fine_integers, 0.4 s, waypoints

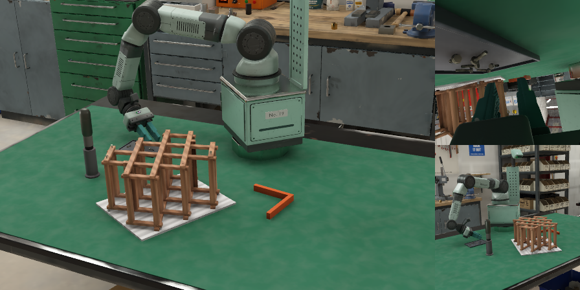R 348 -136 43, -32 80 -51, -93 -37 0, 25. Camera 739 1894 896, -27 -88 -40, -95 31 -3
34759,-13593,4271,-19252,13089,10995,2499

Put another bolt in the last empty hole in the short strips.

36220,-13555,3549,-20925,11340,11953,2499
